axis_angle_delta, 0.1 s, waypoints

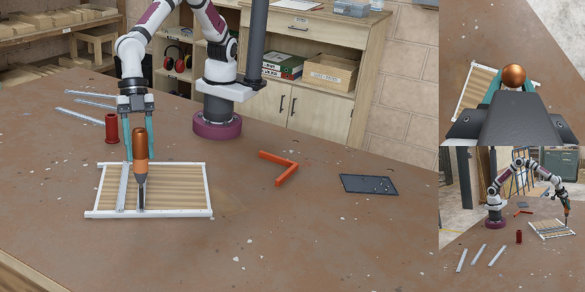R 537 116 170, 30 36 -88, 77 -64 0, 37. Camera 1260 738 690, -77 -44 -46, -52 85 6

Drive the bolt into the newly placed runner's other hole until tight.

position: 0.1 -0.1 0.1; gripper: 2.7
